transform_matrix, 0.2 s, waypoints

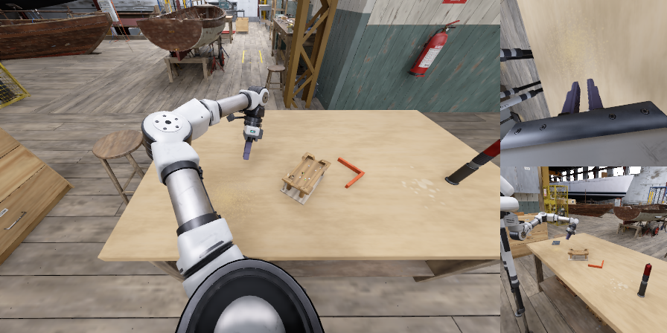R 745 16 140, -43 19 -88, 90 10 -42, 15. Base. Head 0 46. Camera 251 0 591, 69 0 -72, 0 -100 0
matrix: -0.006 0.902 -0.432 0.745 0.977 0.097 0.189 0.016 0.213 -0.421 -0.882 0.140; gripper: 0.015
base: 0.000 0.000 0.000
head: -0.001 0.804

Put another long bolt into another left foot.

matrix: -0.177 0.851 -0.495 0.745 0.883 0.359 0.303 0.106 0.435 -0.383 -0.815 0.130
head: -0.013 0.818
